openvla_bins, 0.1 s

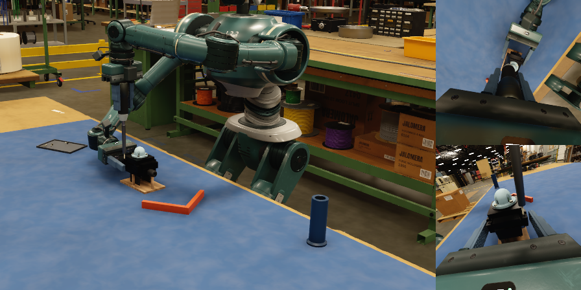R -244 55 1695, 66 36 -66, -74 19 -65, 84. L -268 -114 1629, -2 95 30, 66 -21 72, 34. Base. Camera 1377, 2 -95 -30

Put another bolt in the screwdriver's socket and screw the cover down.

128 128 128 128 128 128 101 128 128 128 128 128 128 0 128 128 128
